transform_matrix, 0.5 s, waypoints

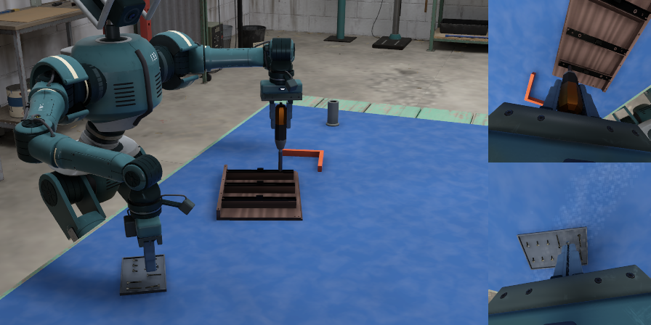R 569 -411 46, 0 1 -100, 79 -61 -1, 2. L 468 198 174, -1 1 -100, -76 -65 0, 32. Base. Camera 1478 -1224 747, -58 73 -37, 78 62 -1
right matrix: 0.607 0.794 -0.001 0.569 0.794 -0.607 0.011 -0.411 0.008 -0.008 -1.000 0.046; gripper: 0.002
left matrix: 0.654 -0.756 -0.010 0.468 -0.756 -0.654 0.006 0.198 -0.011 0.004 -1.000 0.174; gripper: 0.032
base: 0.000 0.000 0.000

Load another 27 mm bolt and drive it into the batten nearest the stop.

right matrix: 0.607 0.795 -0.003 0.569 0.794 -0.607 0.011 -0.410 0.007 -0.009 -1.000 0.045; gripper: 0.000
left matrix: 0.654 -0.756 -0.013 0.468 -0.756 -0.654 -0.001 0.198 -0.007 0.010 -1.000 0.167; gripper: 0.000
